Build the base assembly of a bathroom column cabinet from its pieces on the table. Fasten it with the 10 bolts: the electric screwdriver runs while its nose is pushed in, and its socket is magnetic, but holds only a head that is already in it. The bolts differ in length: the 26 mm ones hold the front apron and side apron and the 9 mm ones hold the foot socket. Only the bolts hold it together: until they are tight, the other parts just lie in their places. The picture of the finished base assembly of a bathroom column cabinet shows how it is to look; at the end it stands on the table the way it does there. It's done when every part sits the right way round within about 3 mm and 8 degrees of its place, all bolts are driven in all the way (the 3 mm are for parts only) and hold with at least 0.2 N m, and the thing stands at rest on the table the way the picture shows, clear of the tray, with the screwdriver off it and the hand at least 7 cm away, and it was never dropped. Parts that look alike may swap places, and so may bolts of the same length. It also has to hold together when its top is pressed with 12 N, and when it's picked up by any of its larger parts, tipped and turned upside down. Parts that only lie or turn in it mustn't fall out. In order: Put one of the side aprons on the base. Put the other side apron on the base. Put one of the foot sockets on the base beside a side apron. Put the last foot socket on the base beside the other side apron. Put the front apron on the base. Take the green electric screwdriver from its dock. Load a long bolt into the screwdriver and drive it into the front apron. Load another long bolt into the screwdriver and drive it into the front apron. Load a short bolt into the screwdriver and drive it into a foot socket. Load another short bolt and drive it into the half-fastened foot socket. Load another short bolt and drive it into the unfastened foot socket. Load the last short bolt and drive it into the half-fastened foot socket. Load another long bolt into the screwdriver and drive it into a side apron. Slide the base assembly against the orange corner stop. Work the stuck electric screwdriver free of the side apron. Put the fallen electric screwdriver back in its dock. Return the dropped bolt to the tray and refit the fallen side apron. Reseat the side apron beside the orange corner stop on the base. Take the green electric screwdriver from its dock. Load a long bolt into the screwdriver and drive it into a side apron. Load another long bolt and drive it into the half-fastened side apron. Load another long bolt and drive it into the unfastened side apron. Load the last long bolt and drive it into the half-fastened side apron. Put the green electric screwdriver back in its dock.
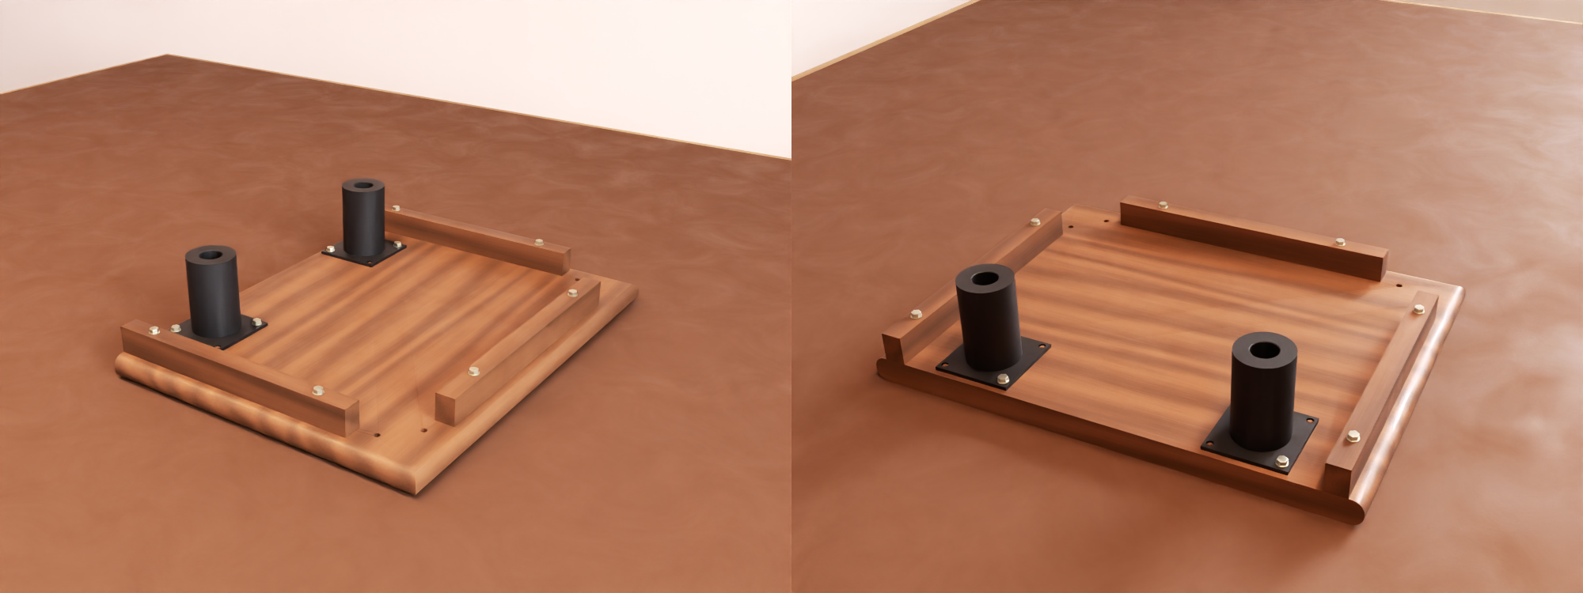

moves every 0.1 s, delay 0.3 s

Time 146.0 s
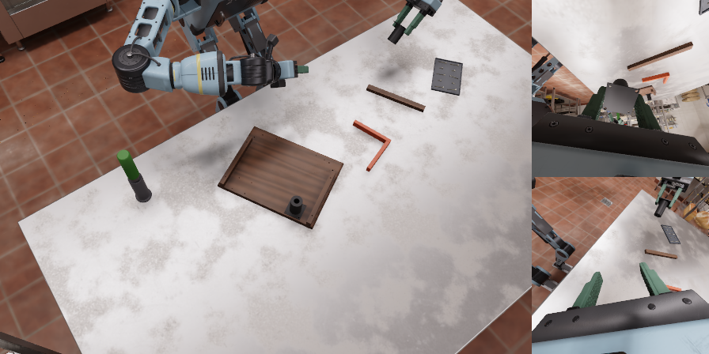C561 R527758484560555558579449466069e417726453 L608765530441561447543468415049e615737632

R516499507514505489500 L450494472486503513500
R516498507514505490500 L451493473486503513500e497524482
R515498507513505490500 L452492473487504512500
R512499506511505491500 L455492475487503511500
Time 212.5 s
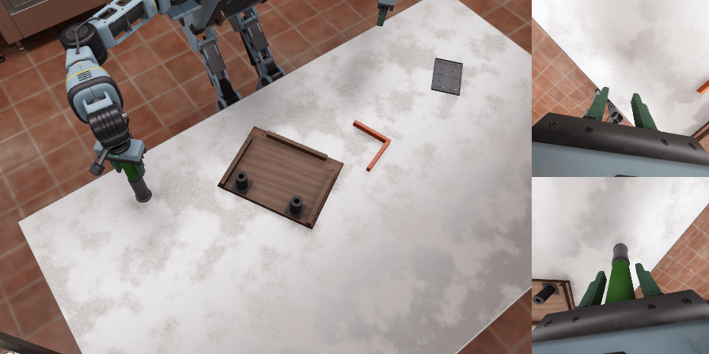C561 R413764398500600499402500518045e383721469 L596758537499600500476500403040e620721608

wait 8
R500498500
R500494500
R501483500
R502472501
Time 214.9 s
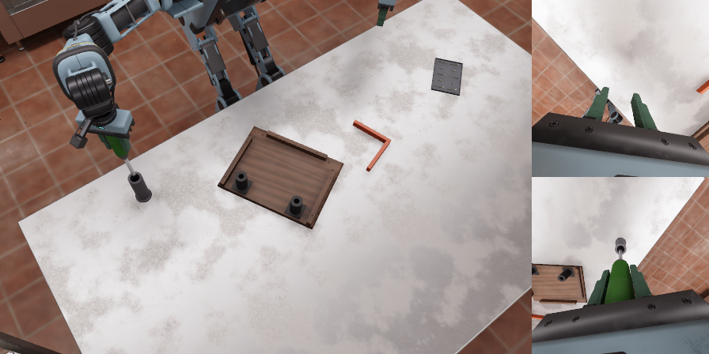C561 R413733398500600500402500517034e390711465 L596757537499600500476500403040e619721608

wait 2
B501499500
B505495500
B511489500
B516483500
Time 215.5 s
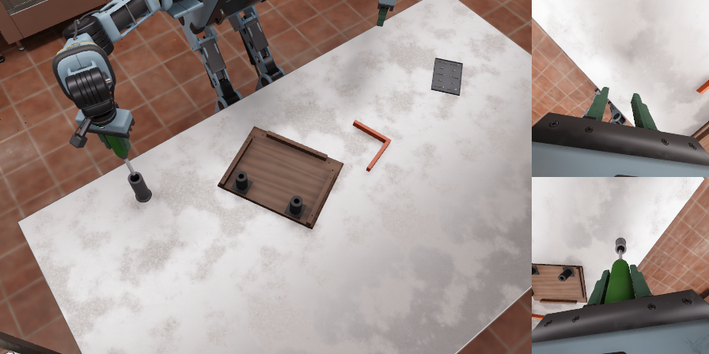C561 R413733398500600500402500517034e390711464 L596758537499600500476500403040e619721608

R499501498501500499500 B521477500
B525473500
R500500499 B528470500
B531468500
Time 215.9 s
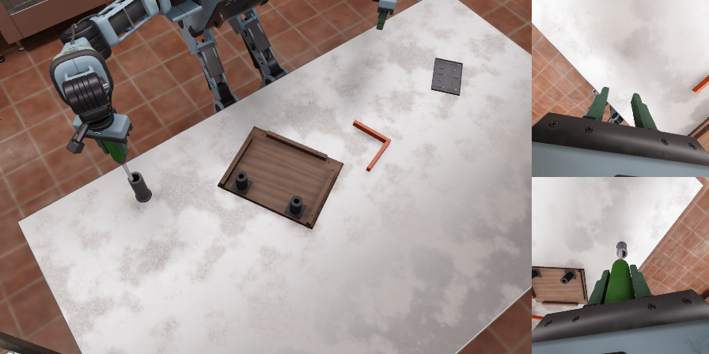C561 R412733391500600500402500517034e388711455 L594758529499600500476500403040e618721598

B532466500
B533465500
B532465500
B531467501
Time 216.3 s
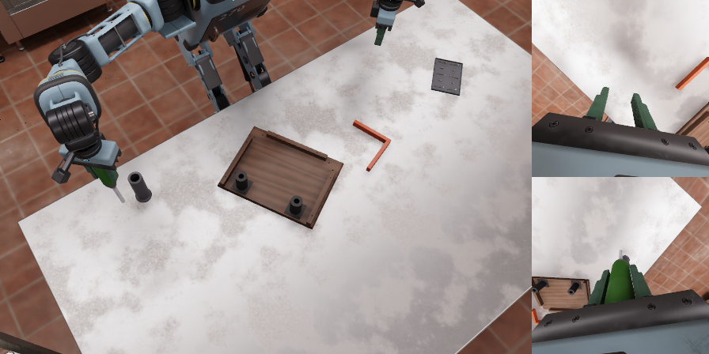C561 R408733372501600500402501517034e384711436 L591758511499600500476500403040e614721579

B529470501
B526473500
B522477500
B517482500
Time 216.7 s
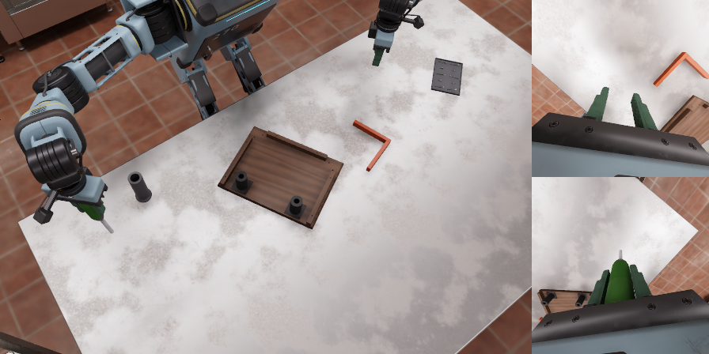C561 R405734351501600500401501517034e381711415 L587757490499600500476500403040e610721559

B512487500
B507492500
hold
hold
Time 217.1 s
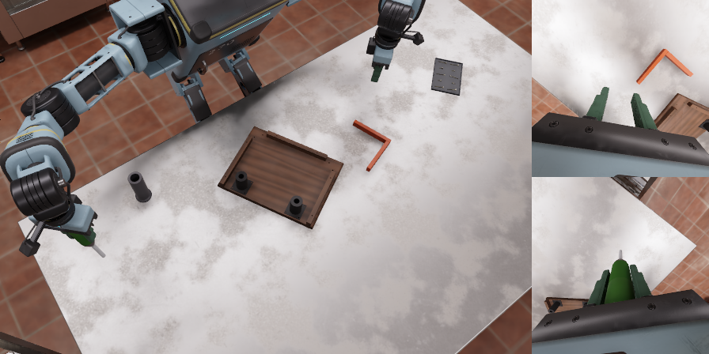C561 R402734338501600501401501517034e379711404 L584758477499600500476500403040e608721548

hold
hold
hold
hold
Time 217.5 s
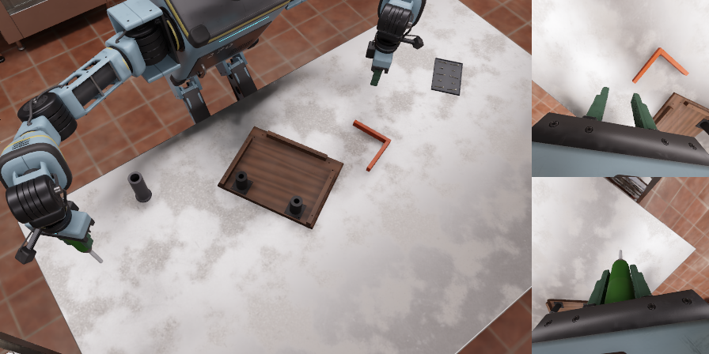C561 R402733337501600500401501517034e378711403 L584758476499600500476500403040e608721547

hold
hold
hold
hold
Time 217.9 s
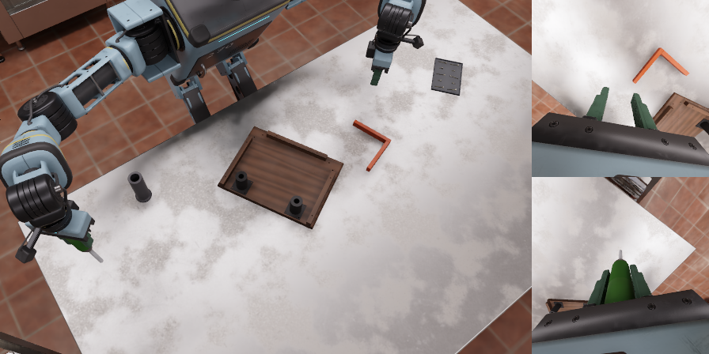C561 R402733337501600500401501517034e378711403 L584758476499600500476500403040e608721547

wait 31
L501500501500500500503
R504498503500499500500 L504501503
R510498508 L509503506500500500494
R520497516500497500500e493497505 L518506512500500499500
R528496524500495500500 L526509517499500498497
R535496531500494500500 L534511522499500498500
